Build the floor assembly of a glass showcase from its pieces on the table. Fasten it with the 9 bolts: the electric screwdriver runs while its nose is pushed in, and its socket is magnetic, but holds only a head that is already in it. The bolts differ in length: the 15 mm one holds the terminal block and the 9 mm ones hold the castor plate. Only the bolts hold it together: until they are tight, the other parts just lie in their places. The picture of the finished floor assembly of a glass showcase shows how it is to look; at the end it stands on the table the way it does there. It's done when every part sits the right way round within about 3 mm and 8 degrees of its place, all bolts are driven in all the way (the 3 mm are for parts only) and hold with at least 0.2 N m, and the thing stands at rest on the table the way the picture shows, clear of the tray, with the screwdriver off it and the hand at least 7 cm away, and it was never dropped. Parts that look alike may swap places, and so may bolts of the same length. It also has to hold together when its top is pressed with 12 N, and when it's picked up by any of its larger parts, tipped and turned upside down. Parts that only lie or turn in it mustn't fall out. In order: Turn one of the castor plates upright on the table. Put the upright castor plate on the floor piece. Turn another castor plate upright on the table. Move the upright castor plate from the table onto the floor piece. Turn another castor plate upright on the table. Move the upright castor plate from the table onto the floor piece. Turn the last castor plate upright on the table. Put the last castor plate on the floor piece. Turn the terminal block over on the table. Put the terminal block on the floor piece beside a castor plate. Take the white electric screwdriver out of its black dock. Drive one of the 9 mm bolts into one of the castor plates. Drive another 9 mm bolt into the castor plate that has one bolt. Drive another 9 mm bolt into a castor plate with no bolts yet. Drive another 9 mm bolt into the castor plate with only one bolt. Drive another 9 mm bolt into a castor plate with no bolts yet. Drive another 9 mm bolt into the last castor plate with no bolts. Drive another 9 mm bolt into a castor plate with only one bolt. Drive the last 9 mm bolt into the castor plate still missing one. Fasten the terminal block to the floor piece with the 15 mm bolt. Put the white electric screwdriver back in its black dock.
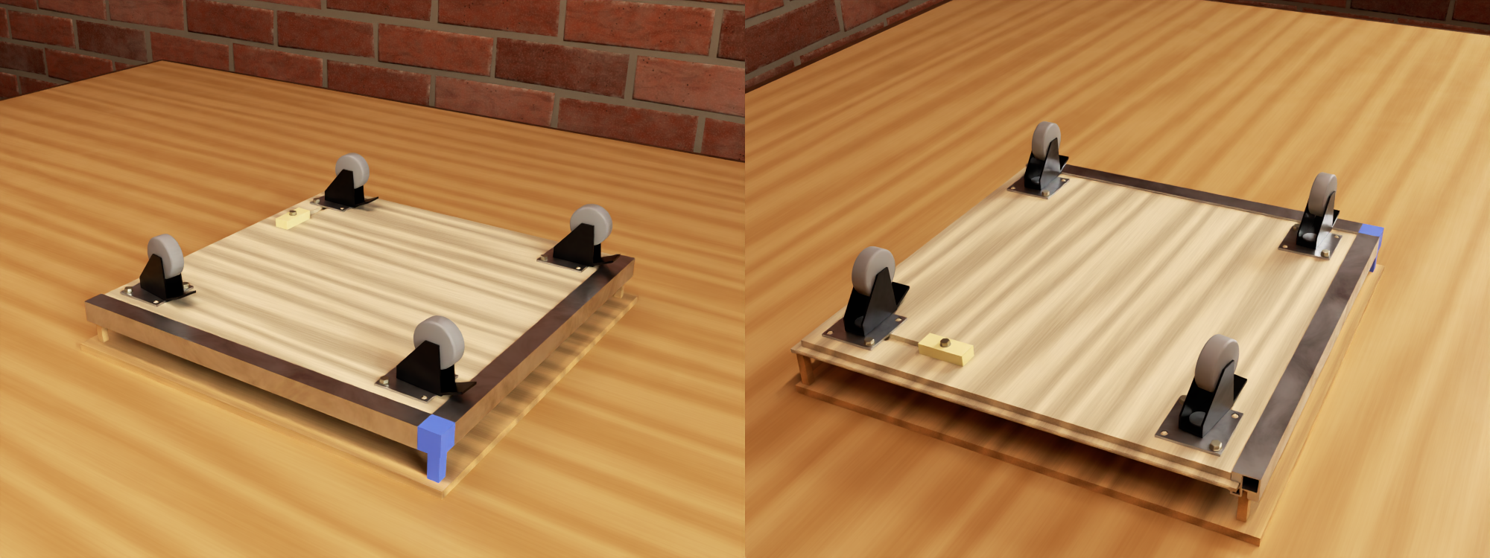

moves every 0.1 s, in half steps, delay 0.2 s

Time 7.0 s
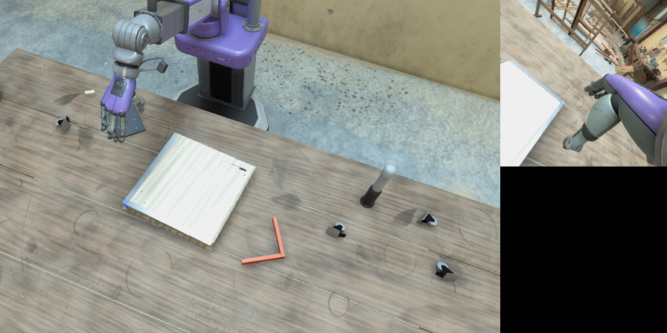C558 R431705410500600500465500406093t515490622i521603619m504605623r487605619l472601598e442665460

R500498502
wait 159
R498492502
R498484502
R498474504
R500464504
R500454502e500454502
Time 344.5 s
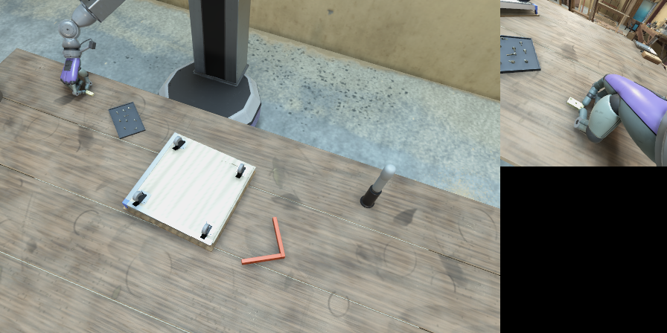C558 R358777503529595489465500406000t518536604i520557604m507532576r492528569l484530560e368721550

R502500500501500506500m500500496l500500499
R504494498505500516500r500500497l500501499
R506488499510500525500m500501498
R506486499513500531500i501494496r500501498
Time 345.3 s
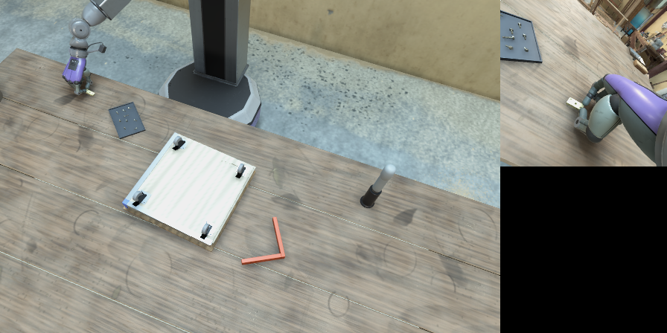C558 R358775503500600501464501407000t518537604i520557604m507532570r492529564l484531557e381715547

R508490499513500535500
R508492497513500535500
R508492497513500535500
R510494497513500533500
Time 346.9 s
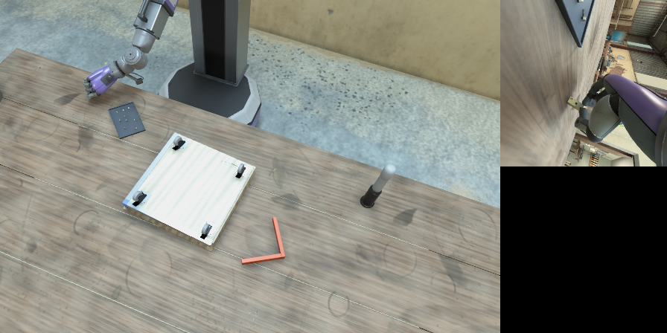C558 R364770501419551530464499407000t517537604i520556603m507532570r492529564l484531557e421728532

R500504502
Ri501494497
hold
Rt501504499i501496498
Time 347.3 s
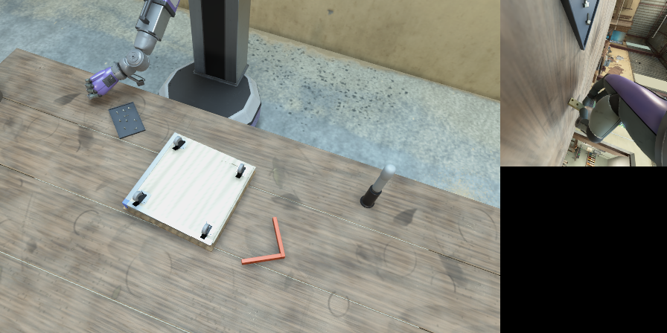C558 R364770501419550531464500407000t518539602i520553602m507532570r492529564l484531557e421729532

hold
hold
Rt500504499i500497499
hold
hold
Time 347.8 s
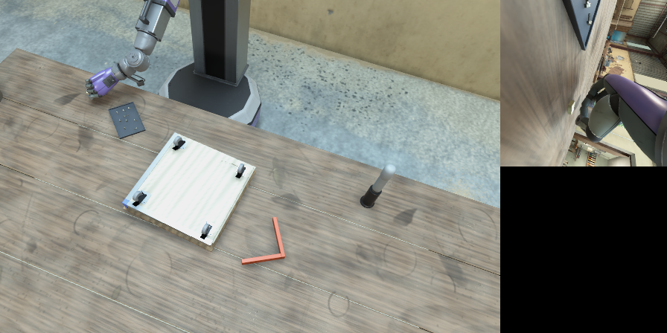C558 R364771501419550531464500407000t518540602i520552601m507532570r492529564l484531557e421729532

hold
Rt501504498
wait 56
R500498502
R502492502t500499500i500501500m500500503r499500503l500500502
R504482500t499493501i498509502m500501506r499501507l500500506
R506472501t499491500i498514503m500504514r499502513l499501512
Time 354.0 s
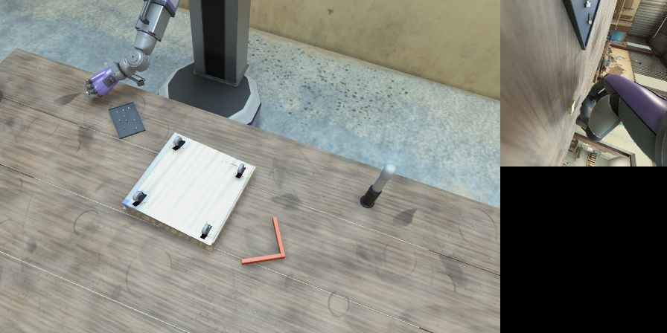C558 R364770501419550531464500407000t518541603i520552602m507532570r492529565l483531557e421729532

R506466501500502496500t500491502m500502509l499500507
R498472502501508488500t501493502
R490482503502512482500t501497500m499501503r500501502l500501505
R486492503502516474500
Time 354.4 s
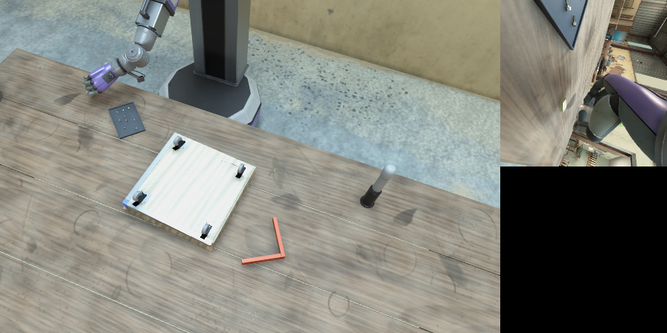C558 R365764501422553533462502407005t517530605i518565605m507535582r491531577l482531566e421722531

R484498503503516470500m500501503
R482502504501514468500m500501503
R481500506499512466500
R479500506497510466500
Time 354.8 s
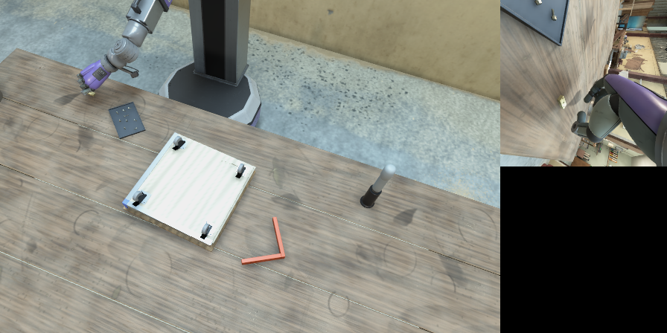C558 R363764502439567542454512412006t518530604i518566605m506536585r491532579l482532570e414715527

R479502506495510465500
R479502508493508465500
R479502510491506465500
R479502510489504465500
